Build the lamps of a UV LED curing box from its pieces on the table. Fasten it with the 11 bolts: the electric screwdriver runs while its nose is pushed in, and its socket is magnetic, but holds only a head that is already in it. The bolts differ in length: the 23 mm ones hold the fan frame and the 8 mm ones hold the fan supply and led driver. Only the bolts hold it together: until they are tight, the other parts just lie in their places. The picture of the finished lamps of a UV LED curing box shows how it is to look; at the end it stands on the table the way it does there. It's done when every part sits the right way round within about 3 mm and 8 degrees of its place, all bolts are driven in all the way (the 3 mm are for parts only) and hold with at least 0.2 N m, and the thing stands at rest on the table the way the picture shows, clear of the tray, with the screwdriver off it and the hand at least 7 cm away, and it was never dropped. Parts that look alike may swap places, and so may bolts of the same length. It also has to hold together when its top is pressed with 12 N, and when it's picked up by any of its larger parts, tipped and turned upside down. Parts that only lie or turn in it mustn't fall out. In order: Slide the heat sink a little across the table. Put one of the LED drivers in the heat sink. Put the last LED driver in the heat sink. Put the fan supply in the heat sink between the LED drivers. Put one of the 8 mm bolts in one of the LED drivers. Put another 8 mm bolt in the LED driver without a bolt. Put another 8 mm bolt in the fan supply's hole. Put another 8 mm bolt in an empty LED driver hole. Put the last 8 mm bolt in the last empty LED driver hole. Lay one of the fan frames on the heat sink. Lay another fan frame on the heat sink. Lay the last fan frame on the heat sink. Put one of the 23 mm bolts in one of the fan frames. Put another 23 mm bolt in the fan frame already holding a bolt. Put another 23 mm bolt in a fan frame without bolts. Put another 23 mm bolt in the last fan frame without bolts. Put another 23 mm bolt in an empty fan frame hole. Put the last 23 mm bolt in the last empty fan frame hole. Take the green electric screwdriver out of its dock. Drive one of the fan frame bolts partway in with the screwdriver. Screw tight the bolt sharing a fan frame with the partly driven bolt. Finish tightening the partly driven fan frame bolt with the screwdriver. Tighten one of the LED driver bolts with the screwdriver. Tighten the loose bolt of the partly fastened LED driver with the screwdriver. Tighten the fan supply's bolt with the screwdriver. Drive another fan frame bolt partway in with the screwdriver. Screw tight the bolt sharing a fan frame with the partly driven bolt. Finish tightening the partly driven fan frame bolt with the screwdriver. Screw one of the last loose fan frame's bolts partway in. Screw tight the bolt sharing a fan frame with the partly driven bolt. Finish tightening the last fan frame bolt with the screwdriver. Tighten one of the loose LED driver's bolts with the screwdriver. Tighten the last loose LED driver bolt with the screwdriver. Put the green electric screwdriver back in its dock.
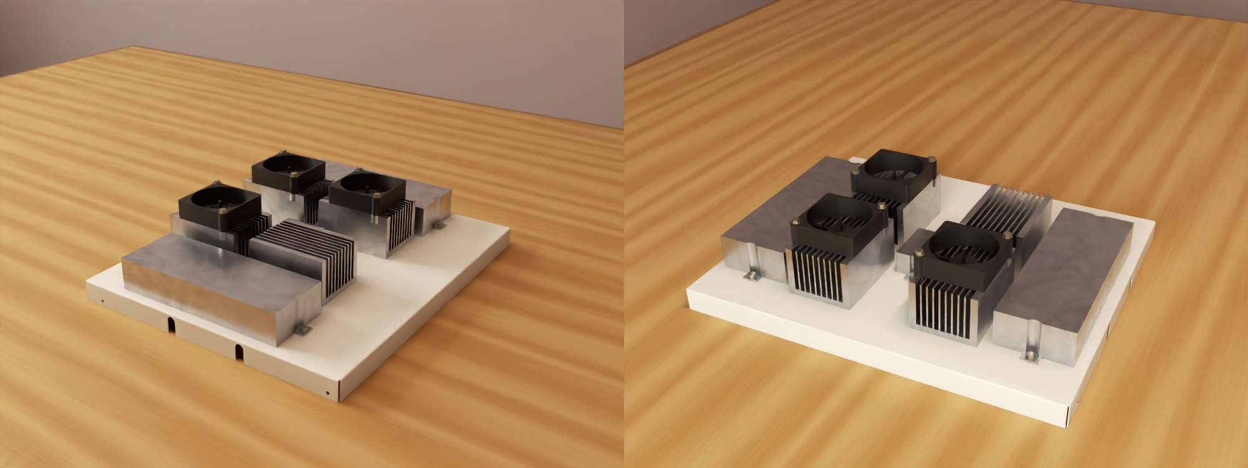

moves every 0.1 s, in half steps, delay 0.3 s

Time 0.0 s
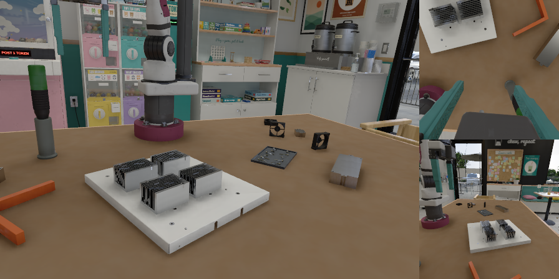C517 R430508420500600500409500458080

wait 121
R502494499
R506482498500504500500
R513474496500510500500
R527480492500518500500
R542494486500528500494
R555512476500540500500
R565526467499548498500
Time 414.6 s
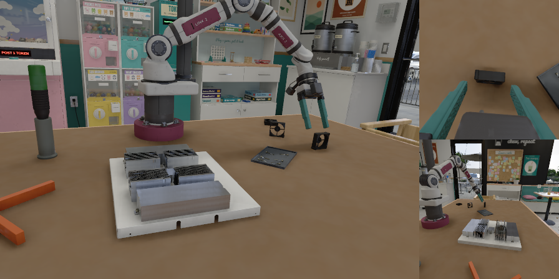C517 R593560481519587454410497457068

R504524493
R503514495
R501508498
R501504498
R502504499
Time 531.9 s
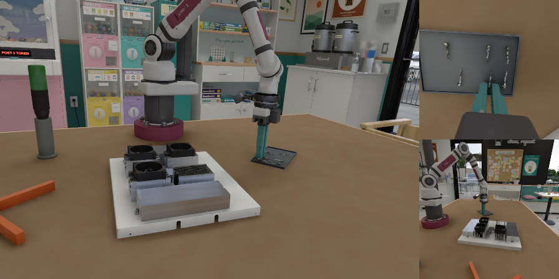C517 R540572446500600500448500414006

R463442457489480541500
R458446448489476549500
R454452447490474553500
R452458447493474554500
R448460448495474554500
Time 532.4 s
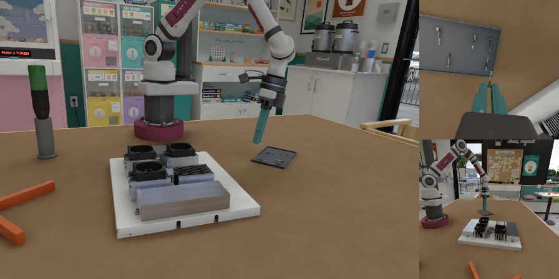C517 R534559440478597493461485409006

R446462449499476554500
R444466451501476556500
R443468452504476557500
R441468452506478557500
R439468453508480556500
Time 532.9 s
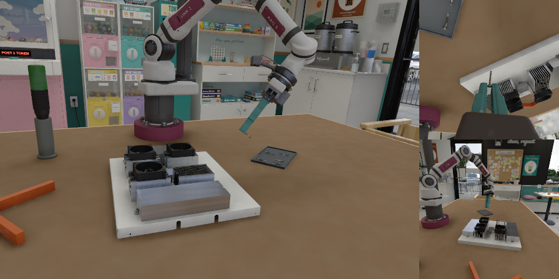C517 R521548426440578481493471404006

R435472456508480558500
R437476460510482557500
R440484463509486554500
R445494468508488550500
R452506472508490543500
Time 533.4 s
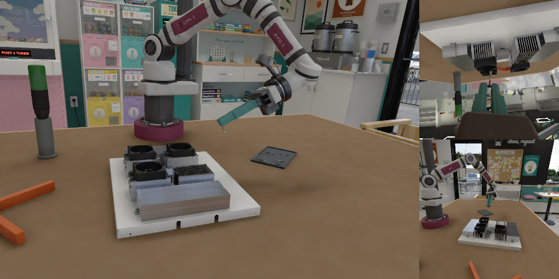C517 R506540415415544472523482404006

R462518477506494536500
R475528486504496522500
R485532492503498512500
R493528496
R497520497
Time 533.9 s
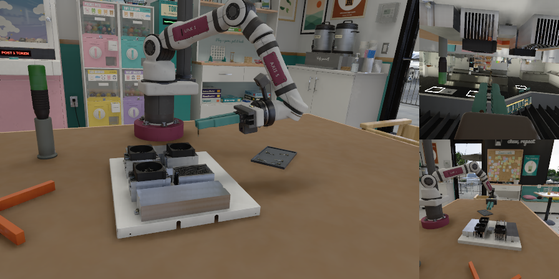C517 R495541407406511467533499406006

R499510498
hold
R500500500
hold
hold
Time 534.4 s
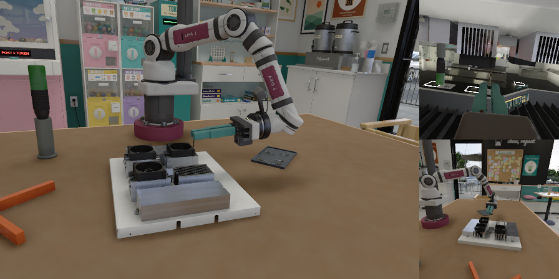C517 R493546406406509466534502406006

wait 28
R500502500
R499502498
R499502498
R499502498
hold
R500502500
hold
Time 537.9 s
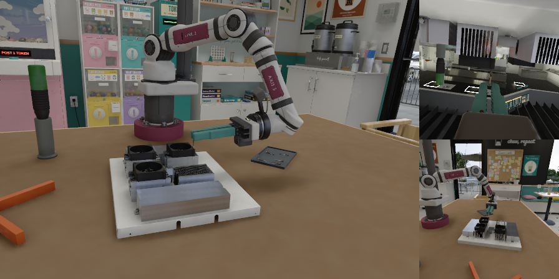C517 R493547406406509466534502406006

R502502499
R502502499
R500504500
hold
R498504501
hold
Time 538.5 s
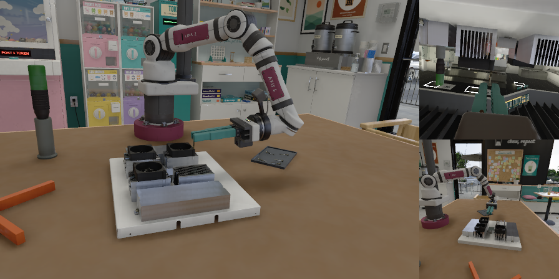C517 R493547406406509466534501406006

R500504500
hold
R501504502
R501506502
R500508500
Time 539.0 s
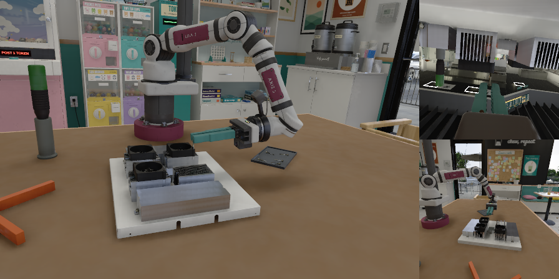C517 R493548406406509466534502406006

R500510500
R501510502
R501510502
R500508500
hold
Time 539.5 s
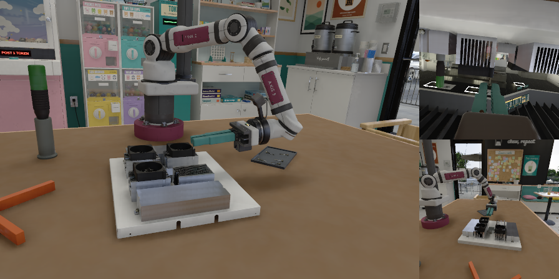C517 R493550406406509466534502406006

R500502500
R498502501
hold
R500502500500500500500
hold
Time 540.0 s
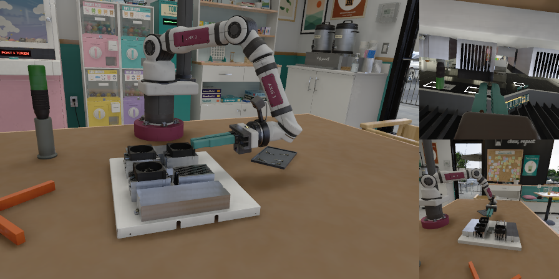C517 R493552406406509466534501406006

hold
hold
hold
hold
hold
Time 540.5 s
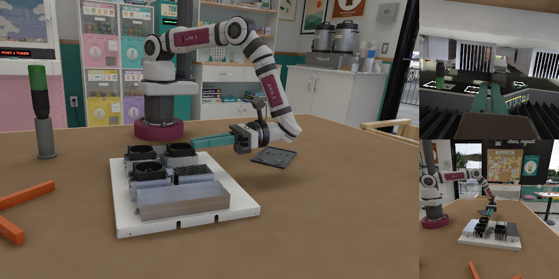C517 R493552406406509466534501406006

hold
hold
hold
hold
hold
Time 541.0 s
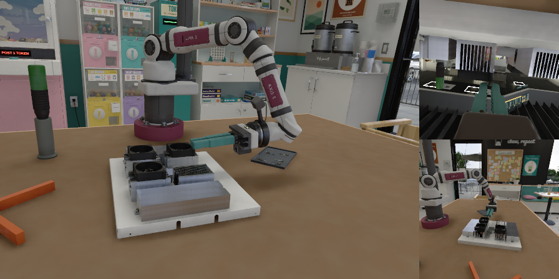C517 R493552406406509466534501406006

hold
hold
hold
hold
hold
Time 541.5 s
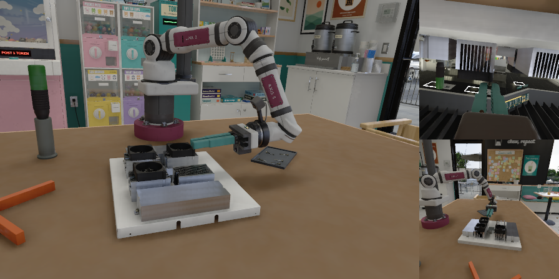C517 R493552406406509466534501406006

hold
hold
hold
hold
hold
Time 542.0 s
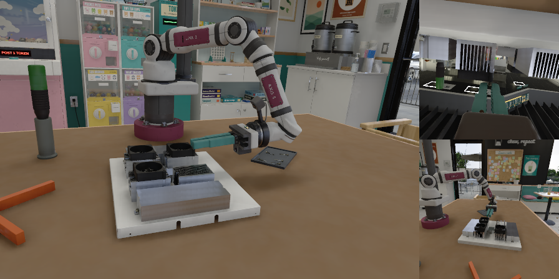C517 R493552406406509466534501406006

hold
hold
hold
hold
hold
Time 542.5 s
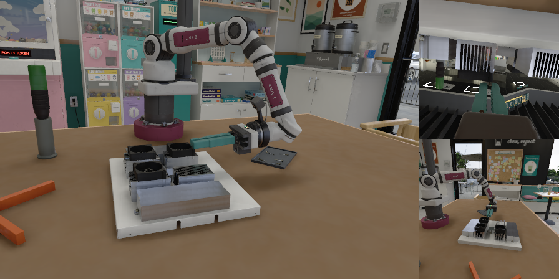C517 R493552406406509466534501406006

hold
hold
hold
hold
hold
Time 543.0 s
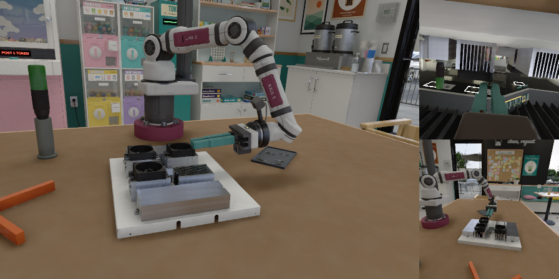C517 R493552406406509466534501406006

hold
hold
hold
hold
hold
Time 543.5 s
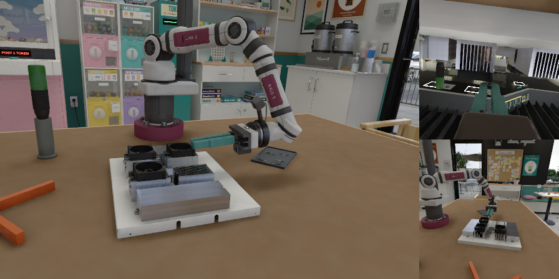C517 R493552406406509466534501406006

hold
hold
hold
hold
hold
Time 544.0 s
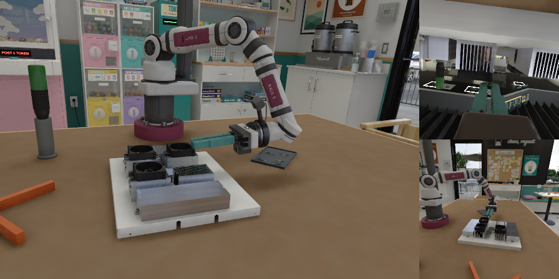C517 R493552406406509466534501406006

hold
hold
hold
hold
hold
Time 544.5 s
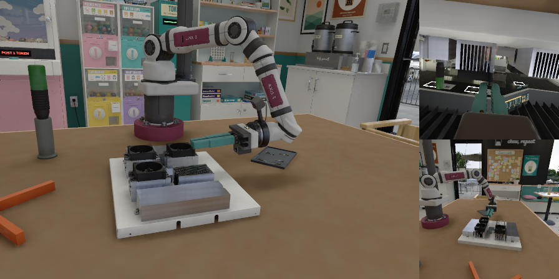C517 R493552406406509466534501406006

hold
R499502502500500500514
R499502502500500500506
hold
hold
